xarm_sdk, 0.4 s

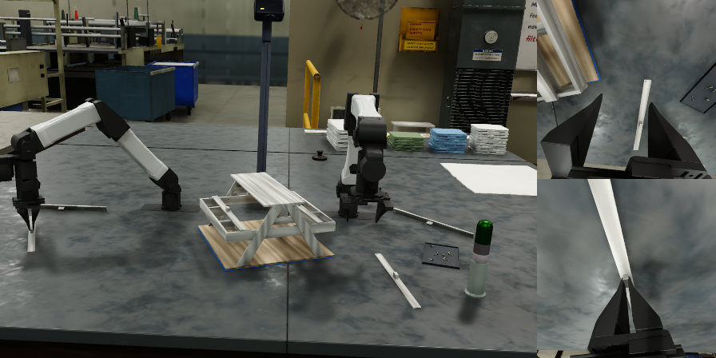R 335 -652 21, 16 7 -98, -42 91 0, 7. L 398 295 111, -1 1 -100, 1 100 1, 75. Camera 1751 82 589, -96 -3 -27, -4 100 3
right.set_servo_cartesian([334.7, -651.9, 21.0, -179.8, 10.1, -155.1])
right.set_gripper_position(74)
left.set_servo_cartesian([397.6, 294.8, 111.3, 179.7, -0.6, 179.7])
left.set_gripper_position(850)

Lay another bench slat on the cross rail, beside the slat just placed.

right.set_servo_cartesian([346.2, -620.3, 33.9, -183.4, 7.9, -156.0])
right.set_gripper_position(0)
